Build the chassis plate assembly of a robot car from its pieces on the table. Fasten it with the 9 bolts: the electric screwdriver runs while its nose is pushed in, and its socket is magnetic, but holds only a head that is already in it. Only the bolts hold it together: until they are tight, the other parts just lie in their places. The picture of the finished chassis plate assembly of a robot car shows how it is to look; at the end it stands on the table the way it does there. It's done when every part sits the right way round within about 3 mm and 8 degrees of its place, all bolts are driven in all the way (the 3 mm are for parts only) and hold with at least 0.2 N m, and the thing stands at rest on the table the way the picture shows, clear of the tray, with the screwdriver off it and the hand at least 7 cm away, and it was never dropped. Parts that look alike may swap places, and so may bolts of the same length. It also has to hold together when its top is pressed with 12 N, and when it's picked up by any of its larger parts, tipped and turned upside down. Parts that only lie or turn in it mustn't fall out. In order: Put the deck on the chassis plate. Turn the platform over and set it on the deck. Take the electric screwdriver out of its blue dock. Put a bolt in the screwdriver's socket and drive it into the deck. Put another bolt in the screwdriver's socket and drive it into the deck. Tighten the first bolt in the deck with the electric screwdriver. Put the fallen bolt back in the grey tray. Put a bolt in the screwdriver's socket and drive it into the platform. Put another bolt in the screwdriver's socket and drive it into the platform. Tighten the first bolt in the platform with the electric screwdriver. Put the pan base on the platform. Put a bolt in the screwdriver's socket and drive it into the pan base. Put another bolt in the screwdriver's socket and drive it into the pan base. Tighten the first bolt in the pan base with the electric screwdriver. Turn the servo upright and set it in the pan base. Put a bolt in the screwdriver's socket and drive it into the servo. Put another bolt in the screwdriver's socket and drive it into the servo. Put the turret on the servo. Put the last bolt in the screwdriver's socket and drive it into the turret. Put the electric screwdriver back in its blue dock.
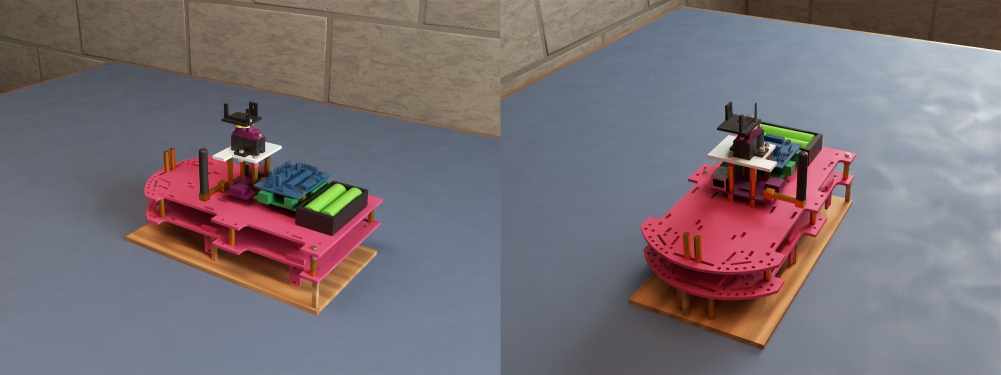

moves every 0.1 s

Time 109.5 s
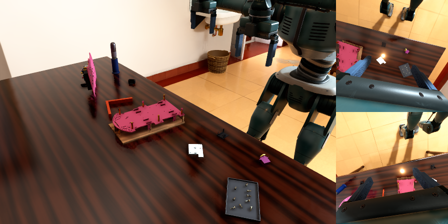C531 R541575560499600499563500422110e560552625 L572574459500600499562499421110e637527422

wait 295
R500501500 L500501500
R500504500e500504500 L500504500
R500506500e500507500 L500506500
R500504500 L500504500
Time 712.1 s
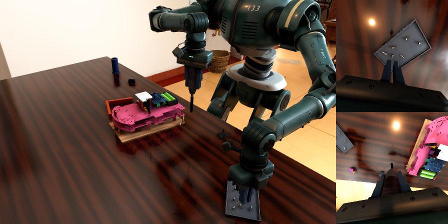C531 R525600462500600501414500552031e494557530 L557649377501600499591499541008e617582420

L501516500
L500518499
L500515500500500500505
L500510500
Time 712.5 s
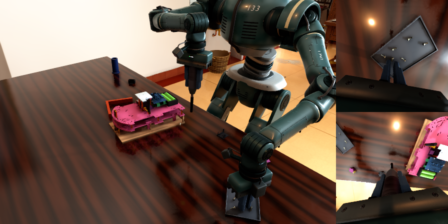C531 R525600462500600501414500552031e494557530 L557656377501600500591499541012e615585421

L500505500500500500497
hold
hold
L500500500500500500491
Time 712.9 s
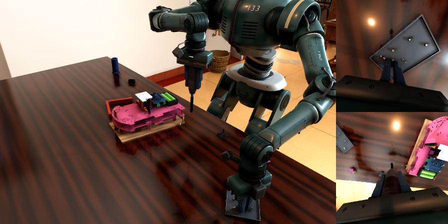C531 R525600462500600501414500552031e494557530 L557657377502600500591499540009e615585421

hold
hold
hold
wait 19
L500496500
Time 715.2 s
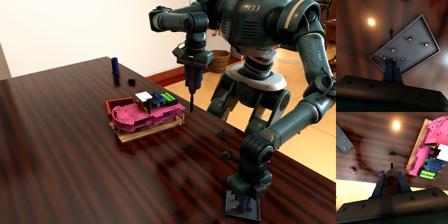C531 R525600462500600501414500552031e494557530 L557657377502600500591499541002e615585421

L500486500
L498477506501499503500
L493472520505495508500
L488475536510492514500
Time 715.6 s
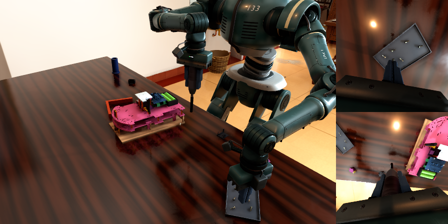C531 R525600462500600501414500552031e494557530 L555649381496600502590503543002e620583420

L483484548514490519500
L481491555517489522500
L480494558519489522500
L479494558521489521500
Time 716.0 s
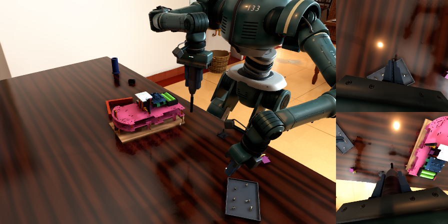C531 R525600462500600501414500552031e494557530 L548643403466592521579516559002e635586422

L479493558522489521500
L480492557522490521500
L481492558523491520500
L482492557523492520500
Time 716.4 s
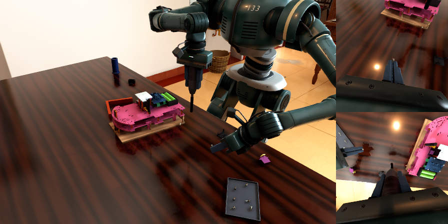C531 R525600462500600501414500552031e494557530 L539640428437567540564516575002e645591427

L482492556523493519500
L483492553523494517500
L485492545520496515500
L486492537516497512500
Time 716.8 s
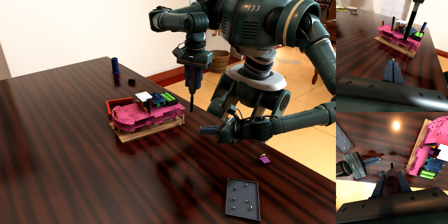C531 R525600462500600501414500552031e494557530 L532637450420534550554505584002e648604437

L485493528510499507500
L484494520505500504500
L485495514
L489496508
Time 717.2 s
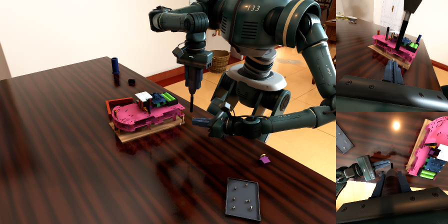C531 R525600462500600501414500552031e494557530 L525634460417522552553501585002e644610442

L495498504
L499500501
hold
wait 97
R500500500
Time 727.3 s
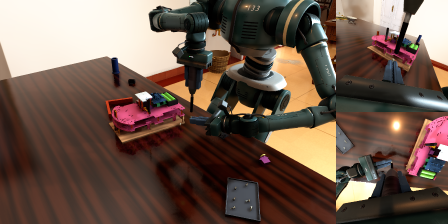C531 R525600462500600501414500552031e494557530 L524634461418522552553501585002e643610441

R500504499
R500510498
R500512498
R500512499 L500499500
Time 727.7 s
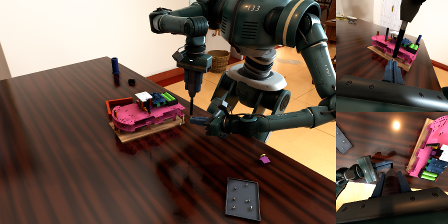C531 R525604461500600501414500552031e494558530 L524634461418522552553501585002e643610441

R500509500
R500507500
hold
hold
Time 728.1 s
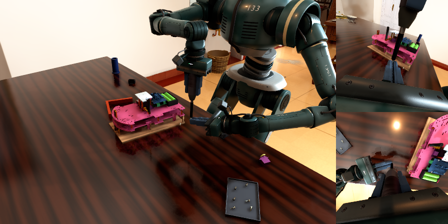C531 R525606461501600501414500552031e494559530 L524635461418523552553501585001e643610441

hold
R500503501
R500504501
L500498500
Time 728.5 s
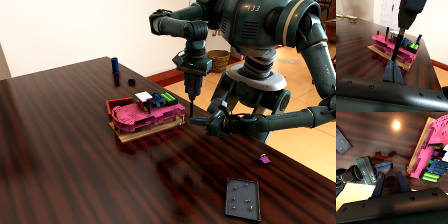C531 R525606461500600501414500552031e494560530 L524634461418523552553501585001e643610441

R500504500
hold
R500504500
R501504500
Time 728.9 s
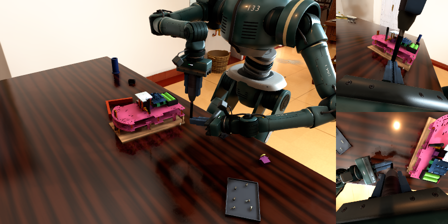C531 R525607461500600501414500551031e494560530 L524634461418523552554501584002e643610441

hold
hold
hold
hold
